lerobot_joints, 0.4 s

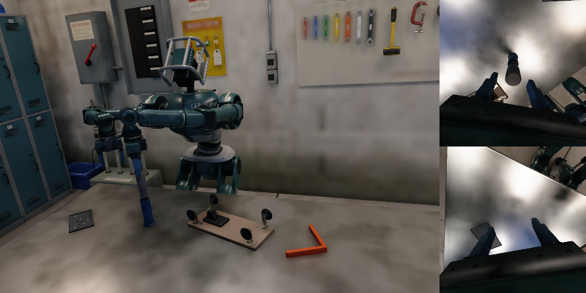R joints 99 54 -90 110 -83 95 -160, 429 -231 183, 0 0 -100, -58 81 0, 78. L joints 98 1 -80 45 -91 103 -14, 577 21 236, 0 0 -100, -86 -51 0, 62. Torso joints 317. Base. Camera 1489 745 677, -87 -37 -32, -36 93 -10
{"right_j1.pos": 98.7, "right_j2.pos": 53.9, "right_j3.pos": -89.8, "right_j4.pos": 109.7, "right_j5.pos": -82.6, "right_j6.pos": 95.0, "right_j7.pos": -159.7, "right_grip.pos": 71, "left_j1.pos": 98.0, "left_j2.pos": 0.6, "left_j3.pos": -80.0, "left_j4.pos": 45.1, "left_j5.pos": -91.5, "left_j6.pos": 103.1, "left_j7.pos": -14.2, "left_grip.pos": 56, "t1.pos": 316.5, "forward.pos": 0.0, "left.pos": 0.0, "turn_left.pos": 0.0}

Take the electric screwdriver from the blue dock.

{"right_j1.pos": 98.7, "right_j2.pos": 53.9, "right_j3.pos": -89.8, "right_j4.pos": 109.7, "right_j5.pos": -82.6, "right_j6.pos": 95.1, "right_j7.pos": -159.7, "right_grip.pos": 71, "left_j1.pos": 93.8, "left_j2.pos": 2.9, "left_j3.pos": -81.5, "left_j4.pos": 50.3, "left_j5.pos": -92.9, "left_j6.pos": 99.0, "left_j7.pos": -11.9, "left_grip.pos": 56, "t1.pos": 316.5, "forward.pos": 0.0, "left.pos": -0.1, "turn_left.pos": 0.0}
